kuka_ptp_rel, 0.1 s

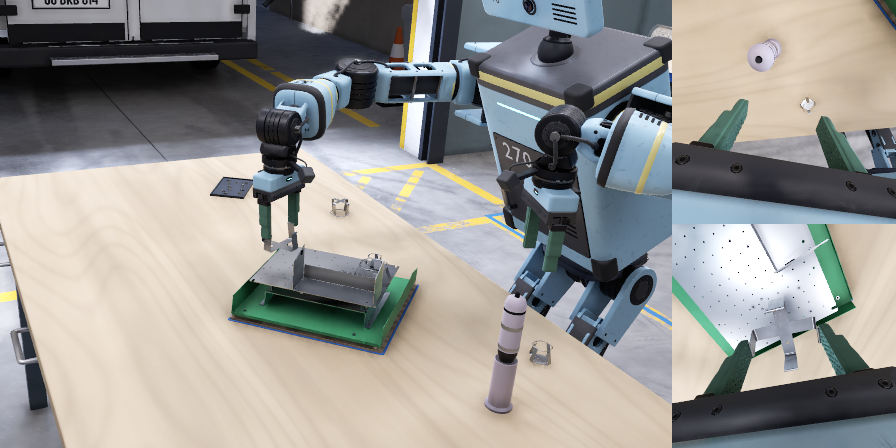R joints 115 15 -100 54 -81 84 -79, 636 -135 926, -3 2 -100, 88 47 -2, 76. L joints 128 73 -91 127 101 -98 35, 378 331 1032, -1 0 -100, -34 -94 0, 79. Torso joints 431. Base. Camera 1233 1178 1546, -45 -81 -39, -89 46 6

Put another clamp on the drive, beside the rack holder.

R: PTP_REL {A1 -0.57, A2 -2.43, A3 0.36, A4 -3.98, A5 0.03, A6 0.23, A7 -5.72}
R: GRIP(70.4)
L: PTP_REL {A1 0.02, A2 -0.08, A3 0.01, A4 0.02, A5 0.02, A6 -0.02, A7 0.10}
